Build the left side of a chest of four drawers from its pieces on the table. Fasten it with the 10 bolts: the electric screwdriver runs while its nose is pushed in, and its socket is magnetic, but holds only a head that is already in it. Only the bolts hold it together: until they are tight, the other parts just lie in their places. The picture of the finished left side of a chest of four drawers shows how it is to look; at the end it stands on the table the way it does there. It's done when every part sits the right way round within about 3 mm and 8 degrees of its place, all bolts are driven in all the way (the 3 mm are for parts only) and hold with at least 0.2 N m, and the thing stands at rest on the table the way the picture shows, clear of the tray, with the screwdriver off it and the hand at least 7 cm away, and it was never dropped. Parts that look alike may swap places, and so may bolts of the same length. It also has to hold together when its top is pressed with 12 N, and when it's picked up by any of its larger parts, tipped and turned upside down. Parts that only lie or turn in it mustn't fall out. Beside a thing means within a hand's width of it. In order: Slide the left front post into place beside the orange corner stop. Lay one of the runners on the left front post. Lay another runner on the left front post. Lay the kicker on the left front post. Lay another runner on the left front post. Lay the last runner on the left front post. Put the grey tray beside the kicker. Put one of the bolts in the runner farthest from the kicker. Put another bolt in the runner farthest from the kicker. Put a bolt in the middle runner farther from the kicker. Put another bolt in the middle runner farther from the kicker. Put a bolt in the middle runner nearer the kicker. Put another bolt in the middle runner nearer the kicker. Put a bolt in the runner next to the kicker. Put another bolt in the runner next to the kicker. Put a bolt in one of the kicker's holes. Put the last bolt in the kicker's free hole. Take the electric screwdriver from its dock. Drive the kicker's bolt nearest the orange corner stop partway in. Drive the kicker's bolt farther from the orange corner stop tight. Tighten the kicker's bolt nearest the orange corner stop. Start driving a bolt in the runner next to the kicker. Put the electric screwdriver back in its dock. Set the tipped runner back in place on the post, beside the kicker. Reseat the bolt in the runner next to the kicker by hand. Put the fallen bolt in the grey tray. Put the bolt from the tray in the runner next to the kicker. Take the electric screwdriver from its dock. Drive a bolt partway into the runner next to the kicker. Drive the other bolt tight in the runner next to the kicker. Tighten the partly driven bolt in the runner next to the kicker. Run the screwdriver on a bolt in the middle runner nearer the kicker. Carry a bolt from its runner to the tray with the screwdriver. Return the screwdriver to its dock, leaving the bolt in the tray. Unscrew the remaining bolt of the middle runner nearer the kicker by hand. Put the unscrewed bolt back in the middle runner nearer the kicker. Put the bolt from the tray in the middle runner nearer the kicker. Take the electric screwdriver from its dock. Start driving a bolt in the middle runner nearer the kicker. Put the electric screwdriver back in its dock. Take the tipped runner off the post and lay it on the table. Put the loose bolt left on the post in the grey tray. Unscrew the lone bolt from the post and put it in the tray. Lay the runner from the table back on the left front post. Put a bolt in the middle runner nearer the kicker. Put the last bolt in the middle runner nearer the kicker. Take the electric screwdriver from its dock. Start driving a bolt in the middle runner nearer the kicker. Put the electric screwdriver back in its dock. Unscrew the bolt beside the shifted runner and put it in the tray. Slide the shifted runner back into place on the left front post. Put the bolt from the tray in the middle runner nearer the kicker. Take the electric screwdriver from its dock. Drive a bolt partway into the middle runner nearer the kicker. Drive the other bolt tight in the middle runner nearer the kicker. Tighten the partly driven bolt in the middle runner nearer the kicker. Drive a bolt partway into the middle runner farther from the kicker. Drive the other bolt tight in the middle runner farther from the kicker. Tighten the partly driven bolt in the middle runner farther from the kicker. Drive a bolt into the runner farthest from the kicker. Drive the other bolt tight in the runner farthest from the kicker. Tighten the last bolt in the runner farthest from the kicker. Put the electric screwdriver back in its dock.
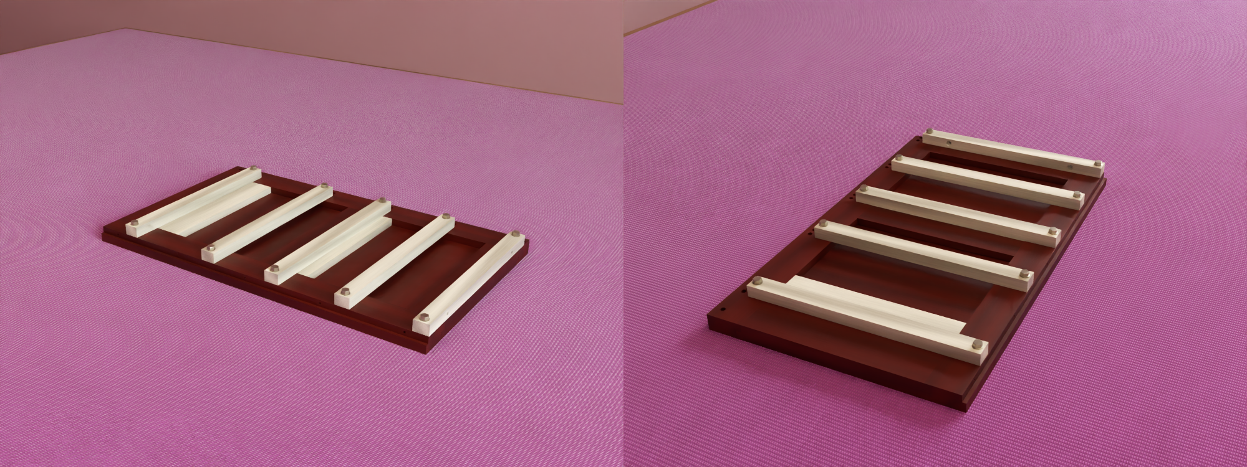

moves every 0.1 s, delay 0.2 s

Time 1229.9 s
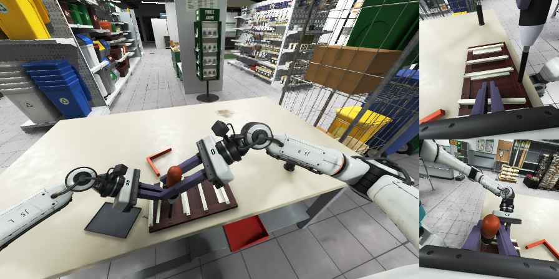C538 R472581301414545476473501596036e600570299 L465621322571567521529499404008e383573240 E484538

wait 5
R500502500499500499500
R500504501
R500504501
R500503500
R500502500
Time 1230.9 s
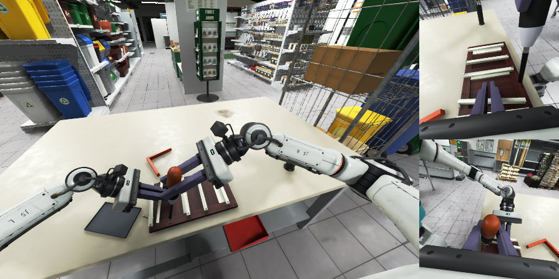C538 R472583301415546475473502596036e599570299 L465621322571567521529499404008e383573240 E484538

R500501500
R500500501
R499500502
R498500502
